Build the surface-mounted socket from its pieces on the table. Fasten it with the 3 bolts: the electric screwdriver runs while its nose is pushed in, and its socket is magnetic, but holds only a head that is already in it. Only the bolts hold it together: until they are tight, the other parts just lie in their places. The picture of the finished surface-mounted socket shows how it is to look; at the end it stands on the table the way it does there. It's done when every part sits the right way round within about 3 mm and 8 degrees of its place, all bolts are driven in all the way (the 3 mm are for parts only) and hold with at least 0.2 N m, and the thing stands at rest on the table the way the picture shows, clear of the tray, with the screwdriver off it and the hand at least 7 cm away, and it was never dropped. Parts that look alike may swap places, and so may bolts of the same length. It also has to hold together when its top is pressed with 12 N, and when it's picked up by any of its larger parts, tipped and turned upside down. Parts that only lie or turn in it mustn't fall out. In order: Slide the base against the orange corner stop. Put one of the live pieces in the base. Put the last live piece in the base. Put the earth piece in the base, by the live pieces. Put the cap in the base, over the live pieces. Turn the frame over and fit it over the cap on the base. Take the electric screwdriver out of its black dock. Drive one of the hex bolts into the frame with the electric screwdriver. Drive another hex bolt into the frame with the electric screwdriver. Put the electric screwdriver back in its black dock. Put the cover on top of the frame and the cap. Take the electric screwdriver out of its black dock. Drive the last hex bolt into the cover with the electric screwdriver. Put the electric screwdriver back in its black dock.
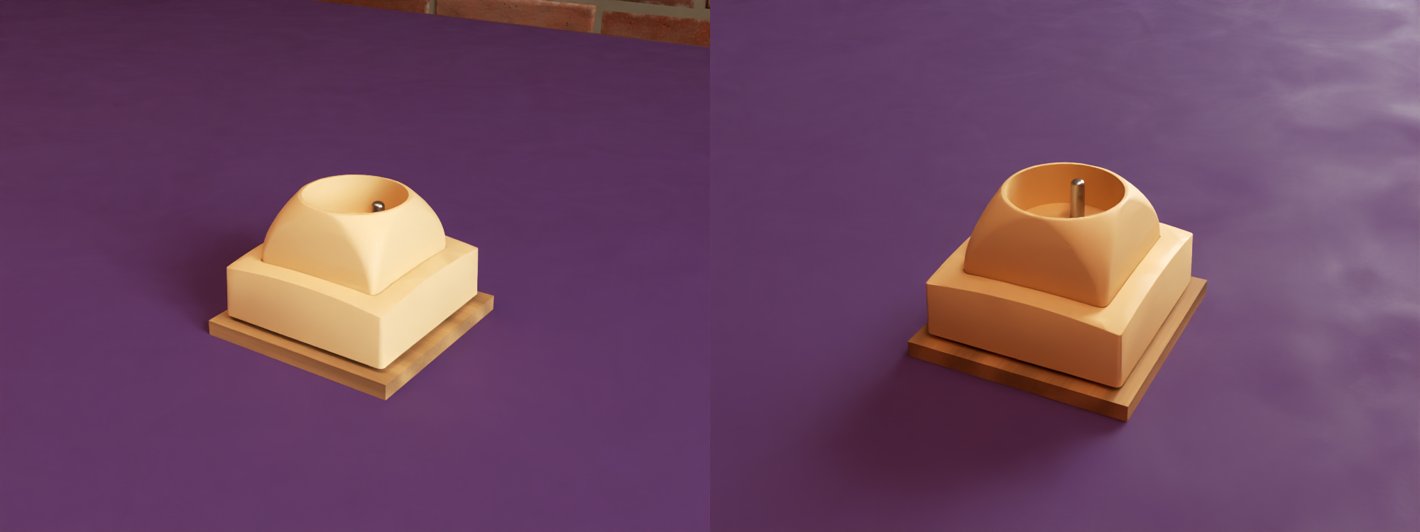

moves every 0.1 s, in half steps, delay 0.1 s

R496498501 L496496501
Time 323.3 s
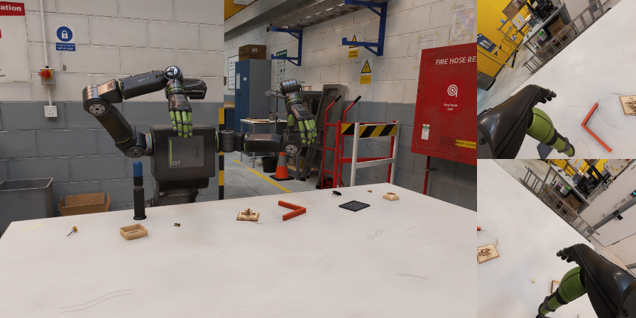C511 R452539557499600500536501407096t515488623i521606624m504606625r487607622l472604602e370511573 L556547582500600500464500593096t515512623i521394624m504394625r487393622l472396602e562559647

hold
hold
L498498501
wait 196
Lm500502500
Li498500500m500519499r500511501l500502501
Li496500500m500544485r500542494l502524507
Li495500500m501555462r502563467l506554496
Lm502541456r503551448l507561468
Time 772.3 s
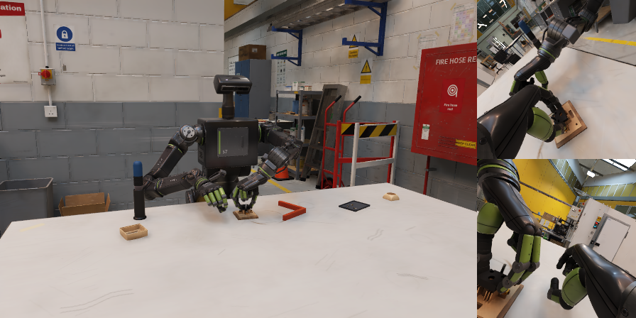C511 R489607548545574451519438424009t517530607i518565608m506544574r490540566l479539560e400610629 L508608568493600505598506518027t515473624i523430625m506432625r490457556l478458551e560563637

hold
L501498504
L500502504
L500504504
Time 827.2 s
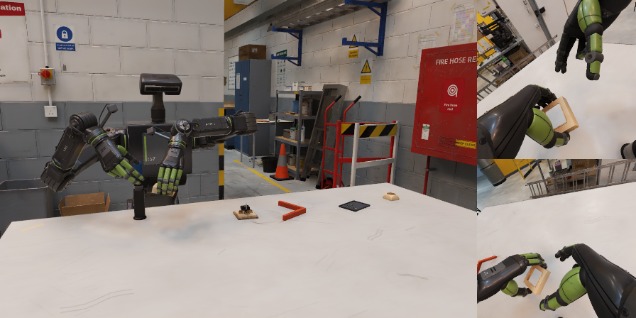C511 R418565524559568544534528410090t515494624i524599625m506600625r490540566l479540559e336579558 L436582534487599496497503600064t515492624i521412625m504412625r488412622l472410609e503532606

R497484497467486502500 L492510495503520480500
R497484497465488502500 L493506494500526489500
R497484499465488502500 L495508493500532496500
R497484497465486502500 L493508494499536498500
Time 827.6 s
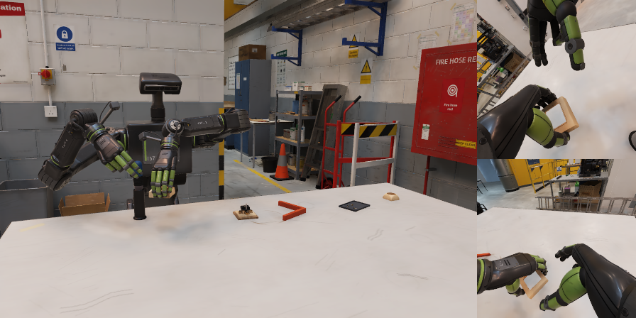C511 R417562523554578530543505410090t515494624i524599625m506600625r490540566l479540559e334578558 L435585533500600500514500599064t515492624i521412626m504412626r488412622l472410609e500533604

R496486495465486502500 L493508494498538501500e507520497
R495486498467488502500 L493508494498538501500
R496486500467488502500 L493508492500536500500
R495488498465486502500 L493508492500536500500
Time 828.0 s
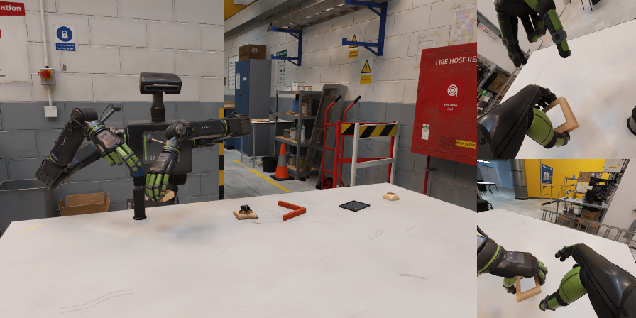C511 R415560521551585514552483416090t515494624i524599625m506600625r490540566l479540559e331578559 L433587531501600500541500591064t515492624i521412626m504412626r488412622l472410609e501538603

R495488498465486504500 L493508494498538501500
R495488498467486504500 L493508494498538501500
R496488500467488502500 L493508494500538500500
R496488500468488501500 L493508494500538500500m500505500
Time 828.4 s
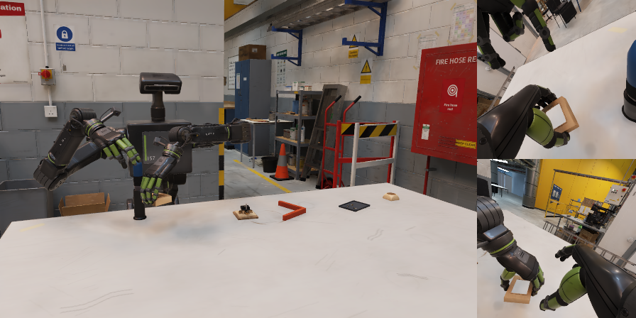C511 R414558519548588497561465429090t515494624i524599625m506600625r490540566l479540559e328579561 L432589529500600500565500576064t515492624i521412626m504412626r488412622l472410609e500545601

R496490500475490501500 L495508493500536500500
R497492499484494502500 L496510495500536500500
R500496500492498501500 L496510495498538501500
L493508494498538501500t501485499
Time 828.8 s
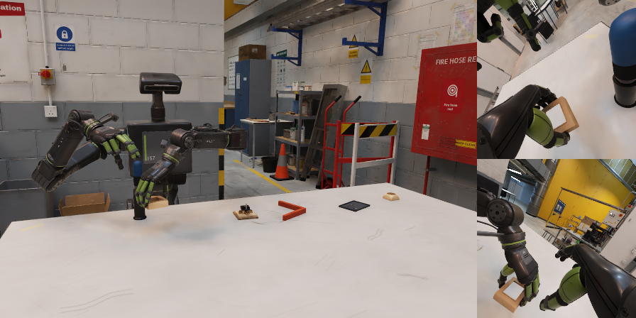C511 R413556518548587485565454439090t515494624i524599625m506600625r490540566l479540559e327580562 L430592527500600500583500556064t515492624i521412626m504412626r488412622l472410609e496551598

R501498504 L493506494500536500500
L494506496500534500500
L497506497498526501500
L497504499500518500500
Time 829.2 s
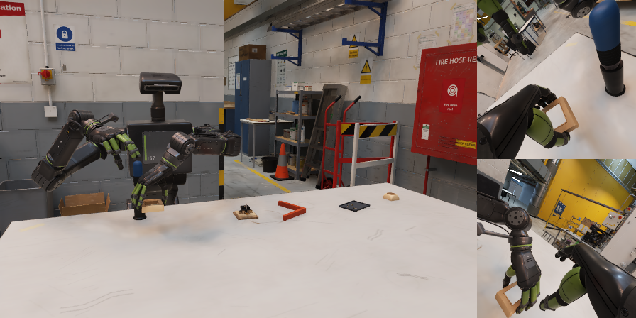C511 R413556518548587485565454439090t515494624i524599625m506600625r490540566l479540559e327580562 L429594525500600500595500532064t515492624i521412626m504412626r488412622l472410609e489555595

L500500500500510500500t500485499
hold
hold
hold
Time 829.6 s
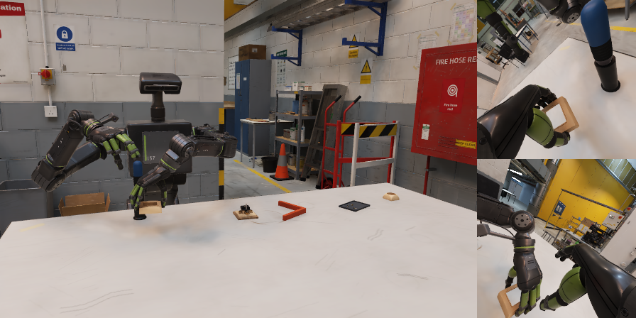C511 R413556518548587485565454439090t515494624i524599625m506600625r490540566l479540559e327580562 L428594525500600500597500526064t515492624i521412626m504412626r488412622l472410609e487555594

hold
B500502500
B499510500
B497520500
B495531500
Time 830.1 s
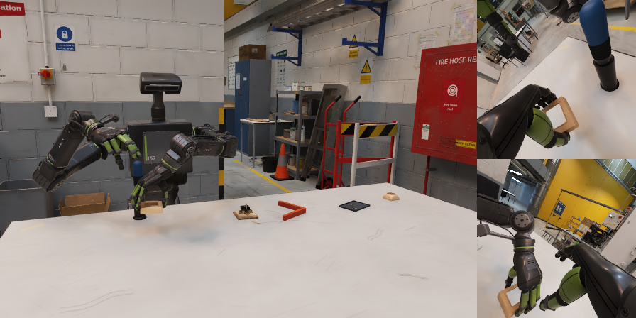C511 R416556519548586485565454439090t515494624i524599625m506600625r490540566l479540559e331580564 L431595526500600500597500526064t515492624i521412626m504412626r488412622l472410609e491555596

B494541501
B493549501
B492555501
B491561501
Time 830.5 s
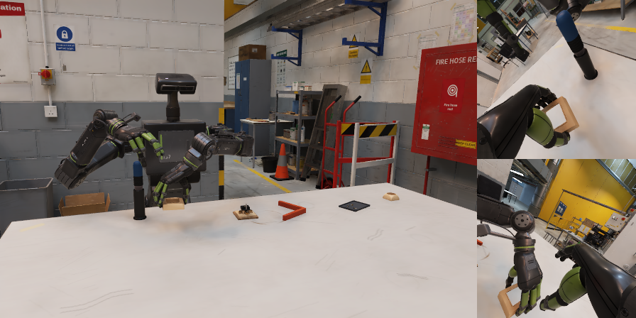C511 R435556530548587485565454440090t515494624i524599625m506600625r490540566l479540559e349580573 L450594537500600500596500527064t515492624i521412626m504412626r488412622l472410609e509555606

B490565501
B490567500
B490567500
B490565501
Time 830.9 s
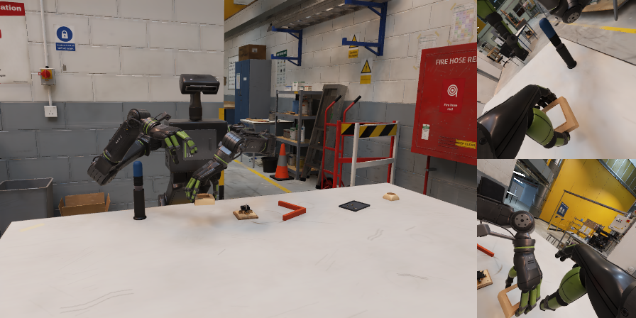C511 R461556544548587485565454440090t515494624i524599625m506600625r490540566l479540559e374580587 L476594551500600500596500527064t515492624i521412626m504412626r488412622l472410609e534555620

B491561501
B492556501
B492550501
B493542501
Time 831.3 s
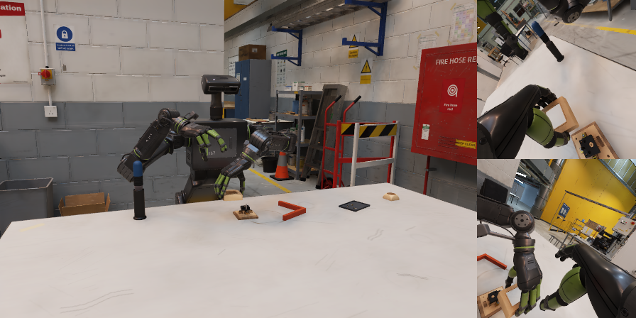C511 R483556556548587485565454440090t515494624i524599625m506600625r490540566l479540559e396580599 L498594563500600500596500527064t515492624i521412626m504412626r488412622l472410609e556555633

B495533500
B497523500
B499512500
hold
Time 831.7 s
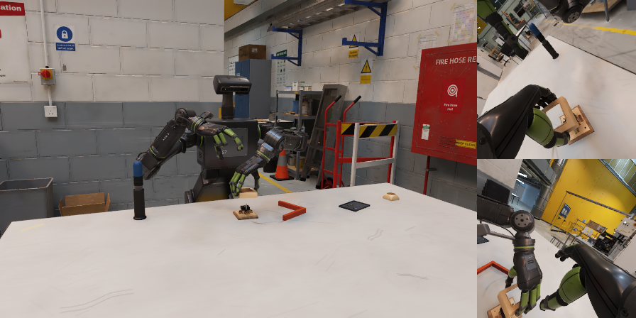C511 R493556561547587485565454440090t515494624i524599625m506600625r490540566l479540559e406580604 L508594569499600500596501527064t515492624i521412626m504412626r488412622l472410609e566555638

hold
hold
hold
hold
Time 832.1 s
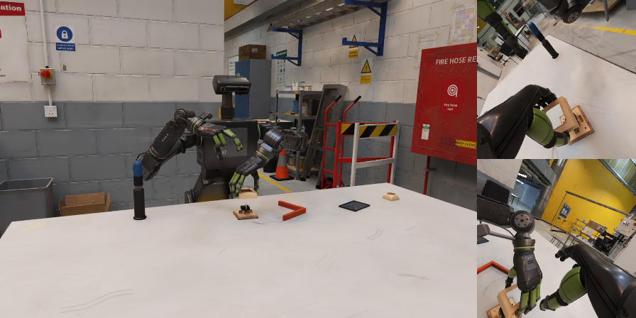C511 R492556561548587486565454440090t515494624i524599625m506600625r490540566l479540559e406580604 L507594568500600500596500527064t515492624i521412626m504412626r488412622l472410609e566555638

hold
hold
hold
hold
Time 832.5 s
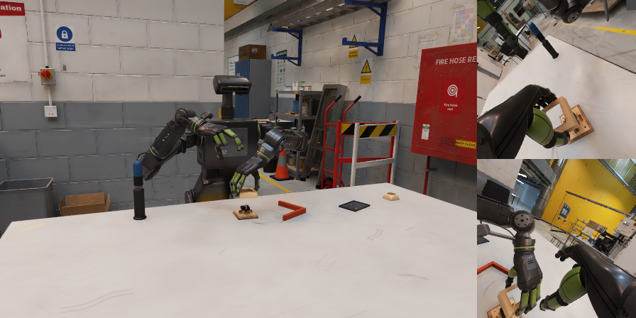C511 R492556561548587485565454440090t515494624i524599625m506600625r490540566l479540559e406580604 L507594568500600500596500527064t515492624i521412626m504412626r488412622l472410609e566555638

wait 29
Lm499505499
hold
hold
Lm500505500
Lt499485499
hold
hold
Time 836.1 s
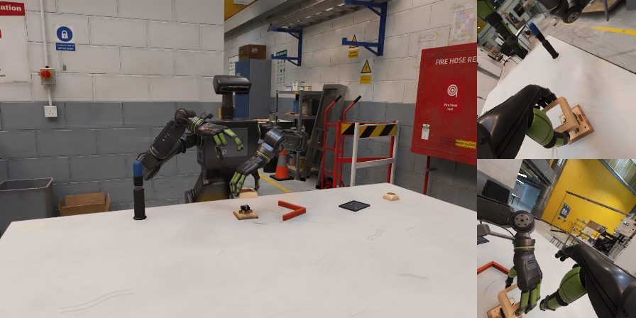C511 R492556561548587485565454440090t515494624i524599625m506600625r490540566l479540559e406580604 L507594568500600500596500527064t515492624i521412625m504412626r488412622l472410609e566555638

Lt500485499
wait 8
Lm501505499
hold
hold
hold
Li500508500
hold
Lt501485499r499502500
hold
Lm500505500
Lr500502500
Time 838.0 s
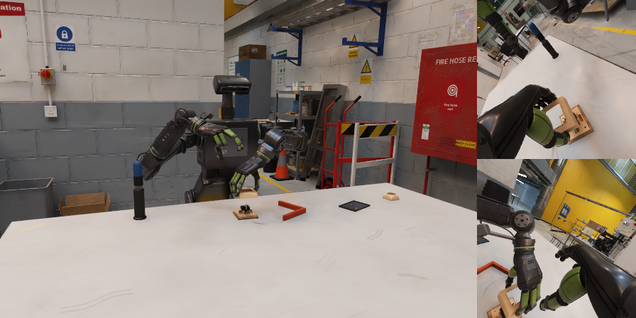C511 R492556561548587485565454440090t515494624i524599625m506600625r490540566l479540559e406580604 L507594568500600500596500527064t515492624i521412625m504412625r488412622l472410609e566555638

Lt500485499
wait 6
R503504501 L500510504
R503516497 L499528509498500501500
R507538489 L501530508
R510556481
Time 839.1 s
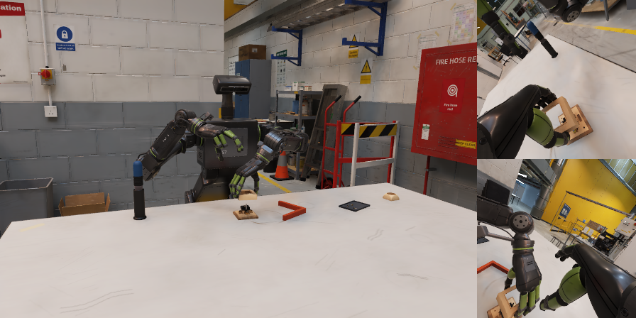C511 R493559560548587486565454440090t515494624i524599625m506600625r490540566l479540559e405583605 L507598569500600499596500527064t515492624i521412625m504412625r488412622l472410609e567558638

R511570477 L499500503
R510578471
R513582467 Lr501502500
R515584471
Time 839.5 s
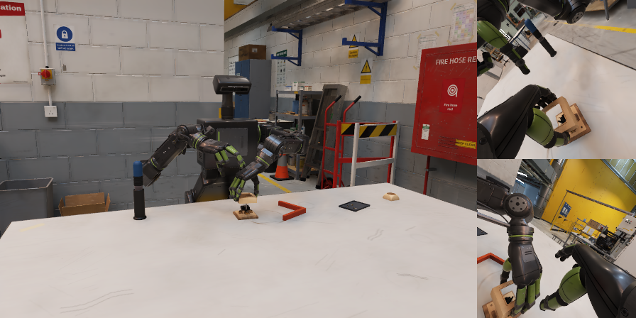C511 R495575554548587486565454440090t515494624i524599625m506600625r490540566l479540559e406591609 L507599569500600499596501527064t515492624i521412625m504412625r488412622l472410609e567559638

R513586472
R512586470
R513582472
R514576474
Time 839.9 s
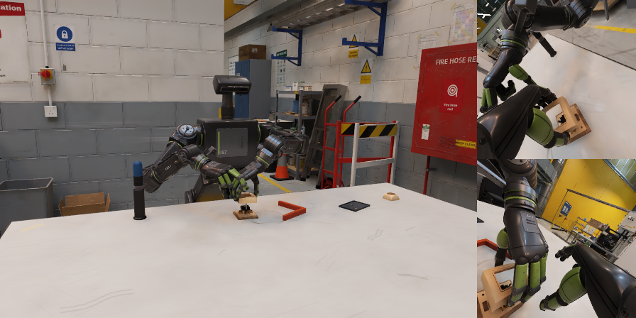C511 R498594547548587486565454440090t515494624i524599625m506600625r490540566l479540559e408598612 L507599569500600499596501527064t515492624i521412625m504412625r488412622l472410609e567559638

R512560481
R508538488498500501500
R504518494 Lr500502500
hold
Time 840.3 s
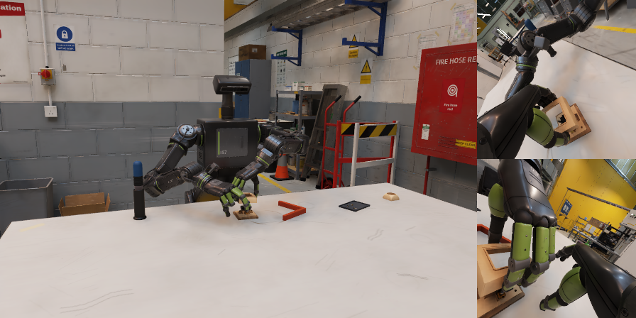C511 R500606543548587485565454440090t515494624i524599625m506600625r490540566l479540559e410601614 L507599569500600499596501527064t515492624i521412625m504412625r488412622l472410609e567558638

hold
hold
R501498502
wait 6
Lt499485499
hold
hold
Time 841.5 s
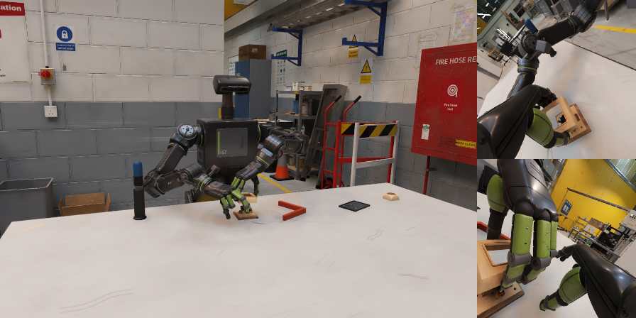C511 R500606543548587485565454440090t515494624i524599625m506600625r490540566l479540559e410601614 L507599569500600499596501527064t515492624i521412625m504412626r488412622l472410609e567558638

Lt500485499
hold
hold
hold
hold
hold
hold
Lt501485499
hold
hold
hold
hold
hold
hold
hold
Lt500485499
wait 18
L501500504t500488500i500506500m500504500
L501504504t500490500i500505500m500503500
L501510502t500492500r499501500
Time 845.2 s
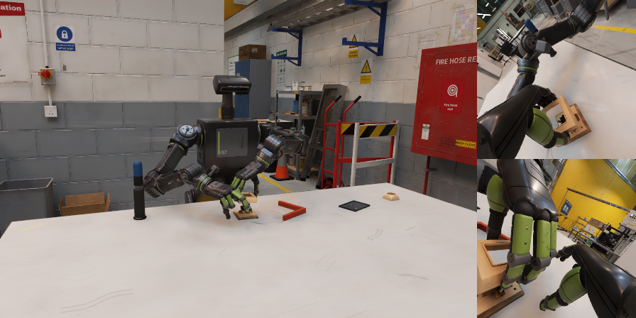C511 R500606543548587485565454440090t515494624i524599625m506600625r490540566l479540559e410601614 L507600569500600499596501527065t515492624i521412625m504412626r488412622l472410609e567559638

L503520501501500497500t500493500i500504500
L503528501r500501500
L501532504501502497500t500494500i500503500
L501532504m500502500
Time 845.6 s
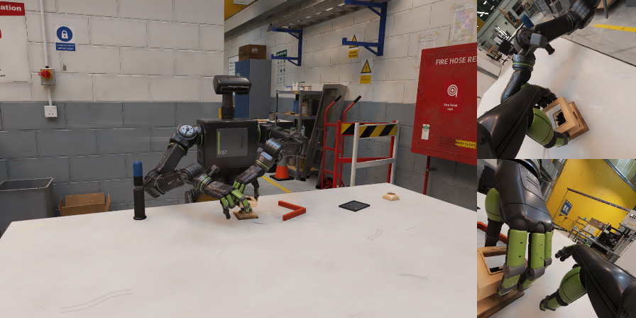C511 R500606542548587485565454440090t515494624i524599625m506600625r490540566l479540559e410601614 L507605569501600500596499527065t515493624i521412625m504412626r488412622l472410609e566562638

L503530501
L503524501
L501512502t499494500
L499504503500498500500
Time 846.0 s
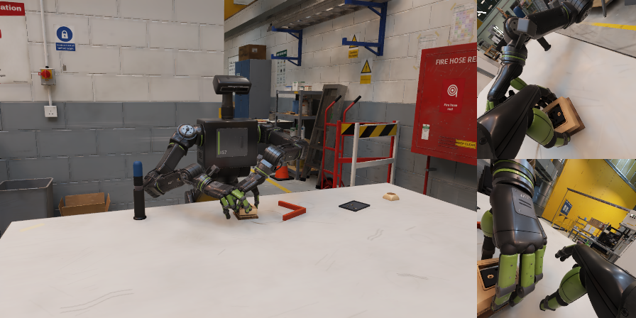C511 R500606542548587485565454440090t515494624i524599625m506600625r490540566l479540559e410601614 L508611569502600500597498526066t515493624i521412625m504412626r488412622l472410609e566565638

L499502503500496500500
L501500502t500495500
L503498503500500500500i500502500
L503498503500504500500t501496500
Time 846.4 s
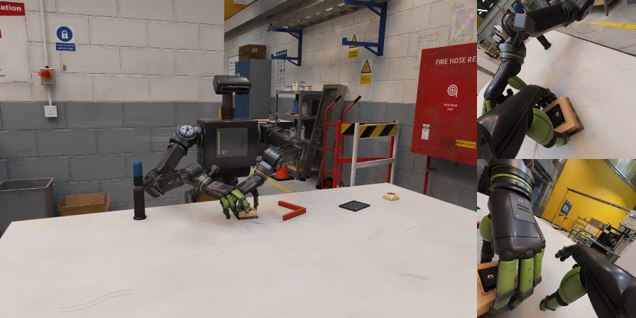C511 R500606543548587485565454440090t515494624i524599625m506600625r490540566l479540559e410601614 L507612569502600501596498528064t515491625i521413625m504412626r488412622l472410609e566565638

L500498504498506501500
Lt500496500i500502500m500502499
L499500503500500500500
L500502500
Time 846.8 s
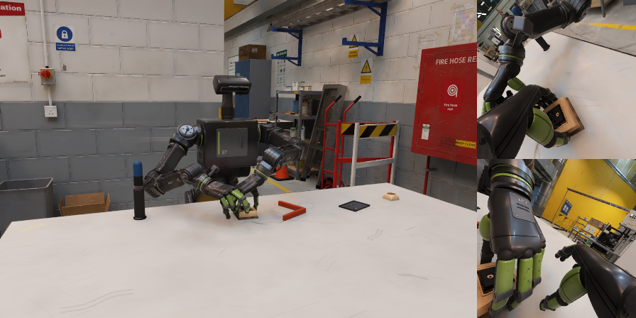C511 R500606543548587485565454440090t515494624i524599625m506600625r490540566l479540559e410601614 L507611569501600500597499525064t515491624i521413625m504413625r488412622l472410609e566565638

Lm500502500
L503504501
L503504503500496500500
L502502506
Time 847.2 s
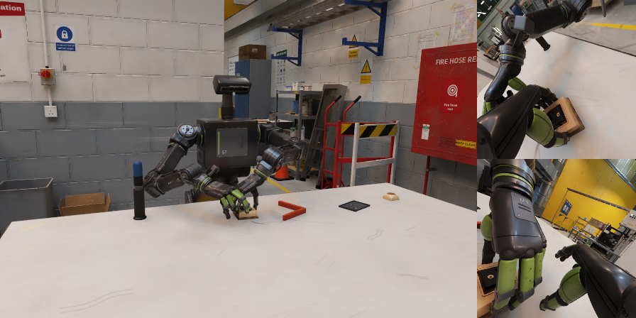C511 R500606543548587485565454440090t515494624i524599625m506600625r490540566l479540559e410601614 L507612569502600500597498526062t515491624i521413625m504413625r488412622l472410609e565565638

hold
L500500504i500502500
L499500503500502500500
L500500500
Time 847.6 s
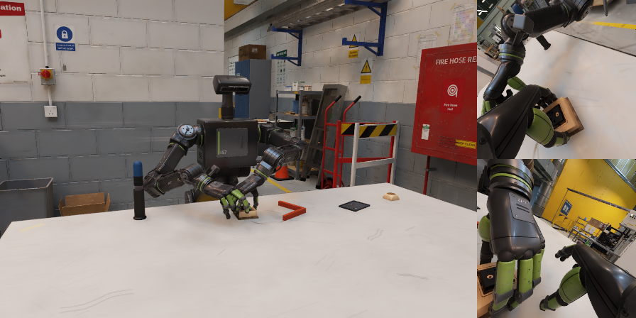C511 R500606543548587485565454440090t515494624i524599625m506600625r490540566l479540559e410601614 L507612569502600500596498527061t515490625i521414625m504414625r488412622l472410609e566565638

L502500499t500496500
hold
Li500503500
hold
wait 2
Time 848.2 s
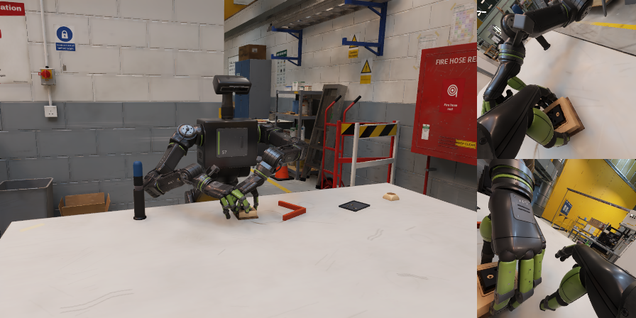C511 R500606543548587485565454440090t515494624i524599625m506600625r490540566l479540559e410601614 L507612569502600500596498526064t515492624i521413625m504413625r488412622l472410609e565565638

Li500502500l500499500
Lt500500501i500499501m500499501r500497500l500497499
Lt500507501i500493501m500493501r500493500l500494498
Lt500511500i500490500m500490500r500490500l500492497
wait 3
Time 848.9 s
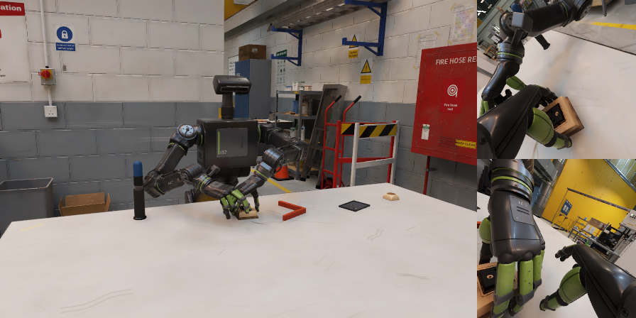C511 R500606542548587485565454440090t515494624i524599625m506600625r490540566l479540559e410601614 L507613569502600501596498526084t515502625i521403625m504403625r488403622l472402606e565566638

hold
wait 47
R501494504 L501494504
R501488504 L501488504e502488499
R501476504 L501480502
